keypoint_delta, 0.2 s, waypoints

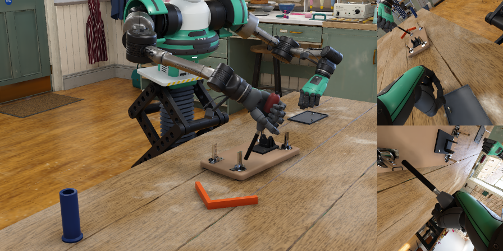R 253 440 1322, 65 42 -64, 51 39 77, 0, tips 36 62 103, 20 36 70, 6 35 71, -9 30 67, -21 29 67. L 433 538 1843, -8 98 16, 64 -7 76, 0, tips 18 -40 106, 19 -53 108, 7 -44 67, -10 -42 60, -21 -41 54. Base. Camera 594, 0 31 95, 100 1 0

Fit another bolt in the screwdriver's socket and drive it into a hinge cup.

R500499500500501501499501501t499503499i501510489m499506483r498510482l499510478 L500497494489499499494499495t500499500i500503498m500500500r500500499l500500500 B500500500
